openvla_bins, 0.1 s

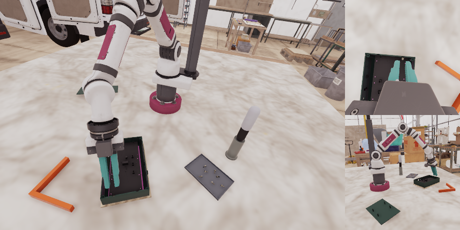R -162 179 425, 2 96 28, -97 9 -25, 12. Camera 1258, 10 -78 -62

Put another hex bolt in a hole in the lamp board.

128 128 128 128 128 128 39
